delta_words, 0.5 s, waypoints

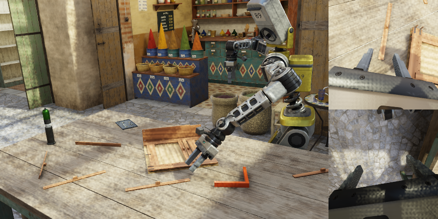R 399 456 1974, 0 100 -1, -38 -1 -92, 110. L 70 609 1151, -69 70 -15, -20 0 98, 50. Base. Camera 677, -2 30 95, 100 6 0

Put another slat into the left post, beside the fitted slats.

R right 0 L left 25 down 43 near 4 tipaway 0 close 4 B500500500
